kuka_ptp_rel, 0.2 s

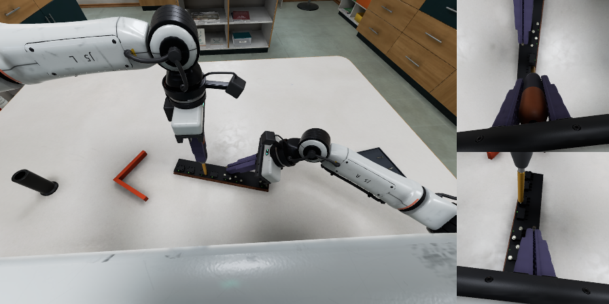R joints 28 43 -50 116 -114 55 -25, 405 -28 32, 18 69 -70, 97 -26 0, 2. L joints 94 24 -89 108 -86 91 -7, 393 54 159, 0 0 -100, -100 0 0, 32. Torso joints 326. Base. Camera 139 -4 523, 56 -3 -83, -5 -100 0

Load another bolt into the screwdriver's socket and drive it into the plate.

R: GRIP(0.0)
L: PTP_REL {A1 -0.10, A2 0.00, A3 -0.08, A4 0.00, A5 -0.12, A6 -0.08, A7 -0.01}
L: GRIP(22.1)
